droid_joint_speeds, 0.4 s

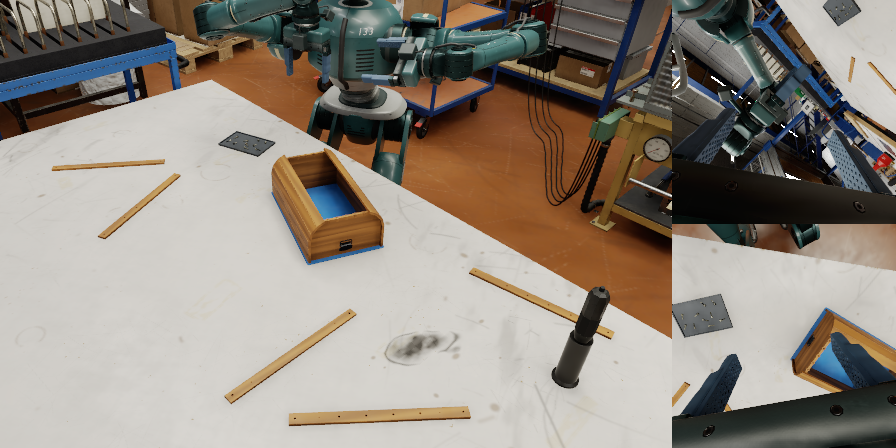R joints 107 18 -71 101 -68 110 -82, 357 -28 1036, 0 0 -100, 15 99 0, 96. L joints 132 65 -125 101 8 70 126, 392 159 1109, -19 -97 -16, 86 -9 -51, 99. Torso joints 264. Base. Camera 1648 469 1586, -76 -24 -60, -31 95 1

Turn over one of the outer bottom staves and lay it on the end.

[0.25, 0.64, -0.62, 0.23, 0.06, -0.37, 1.01, 0.64, -0.01, -0.47, 0.04, -0.70, -0.19, 0.41, 0.18, 0.62, 0.008, 0.000, 0.000, 0.000]
